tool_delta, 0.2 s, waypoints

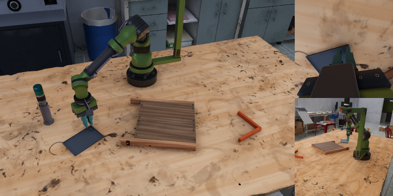R -260 819 823, 0 100 1, 78 -1 62, 13. Camera 857, 0 64 77, 100 0 0

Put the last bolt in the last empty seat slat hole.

R481502516487500502497
